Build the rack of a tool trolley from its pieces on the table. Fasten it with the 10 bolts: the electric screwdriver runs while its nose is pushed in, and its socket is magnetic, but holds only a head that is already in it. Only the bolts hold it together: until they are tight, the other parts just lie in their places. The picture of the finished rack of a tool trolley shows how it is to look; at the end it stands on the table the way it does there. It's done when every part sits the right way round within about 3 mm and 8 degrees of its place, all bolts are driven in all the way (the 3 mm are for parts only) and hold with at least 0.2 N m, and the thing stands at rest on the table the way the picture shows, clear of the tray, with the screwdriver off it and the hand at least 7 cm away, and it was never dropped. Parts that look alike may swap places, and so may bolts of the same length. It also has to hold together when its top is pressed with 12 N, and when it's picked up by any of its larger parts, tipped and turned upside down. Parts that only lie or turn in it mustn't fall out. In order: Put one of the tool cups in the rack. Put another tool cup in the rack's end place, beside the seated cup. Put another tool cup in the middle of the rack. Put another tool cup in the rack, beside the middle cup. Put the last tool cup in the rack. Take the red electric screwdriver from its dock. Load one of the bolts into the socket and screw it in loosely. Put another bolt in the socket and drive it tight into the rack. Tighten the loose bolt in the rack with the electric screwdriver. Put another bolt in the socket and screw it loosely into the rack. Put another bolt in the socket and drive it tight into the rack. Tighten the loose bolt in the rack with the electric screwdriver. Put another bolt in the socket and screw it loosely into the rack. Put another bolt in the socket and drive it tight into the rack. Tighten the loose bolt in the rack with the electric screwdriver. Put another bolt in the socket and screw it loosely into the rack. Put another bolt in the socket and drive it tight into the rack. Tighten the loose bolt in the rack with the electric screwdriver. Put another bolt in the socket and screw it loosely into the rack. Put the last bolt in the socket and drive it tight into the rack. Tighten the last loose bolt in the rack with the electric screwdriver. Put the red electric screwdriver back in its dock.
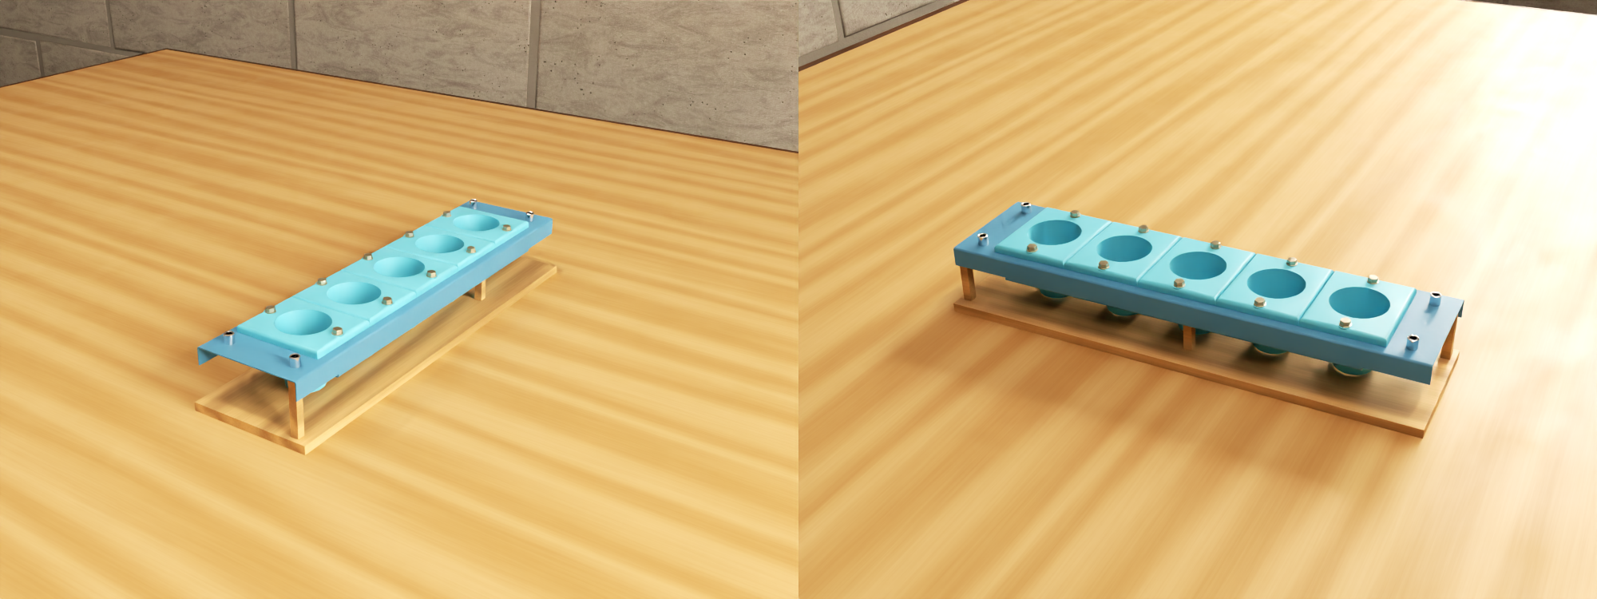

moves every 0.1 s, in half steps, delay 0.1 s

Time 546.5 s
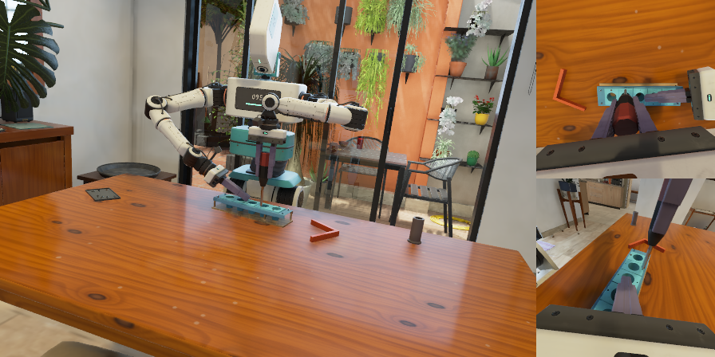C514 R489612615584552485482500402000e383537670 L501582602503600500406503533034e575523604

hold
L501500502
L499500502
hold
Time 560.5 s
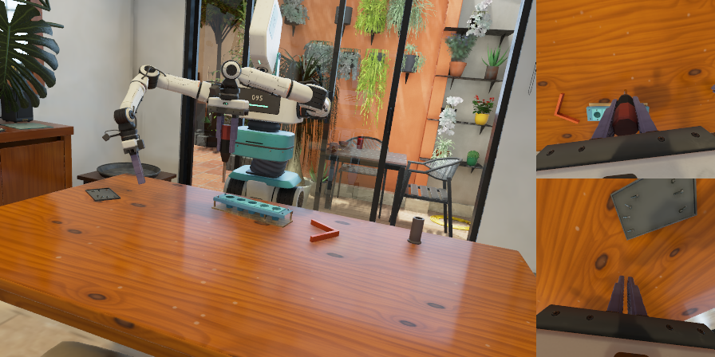C514 R381610636531595494493509599008e364507704 L466559585503600499406503533034e537509603

R396508514519574517500e492536517
R394508515517576518500e494532510
R401510517513574517500 Le498506501
R409510515509568518500
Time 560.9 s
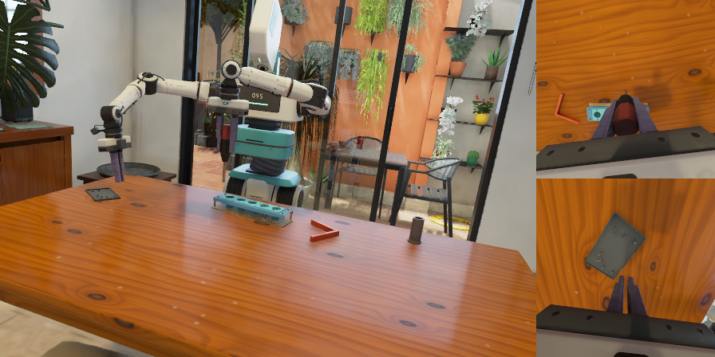C514 R358612638515599495548497588008e363515707 L466559585503600499406503533034e537508603

R422514511507558517500
R442518508506546513500
R464526506502528508500
R482526501499512504500
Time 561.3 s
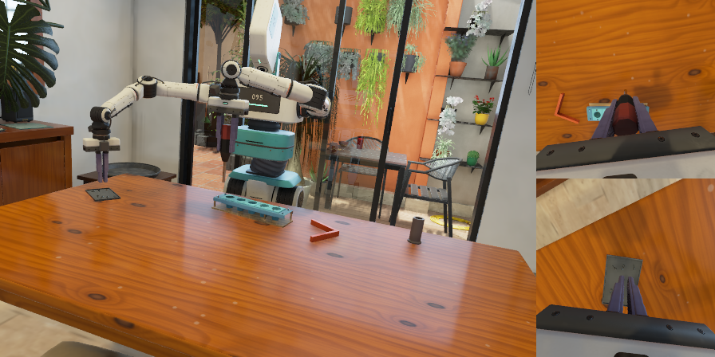C514 R342615640504600497579499561008e363518705 L466559585503600499406503533034e536509603

R494522502
R500512500
R500506500
R500502500
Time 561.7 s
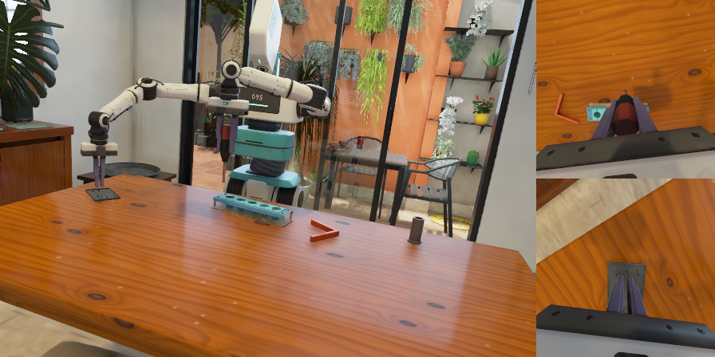C514 R338620640501600497585501553008e363520704 L466559585503600499406503533034e536509603

hold
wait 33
R500500500500500500505
R500502500500498500500
R500504500500494500500
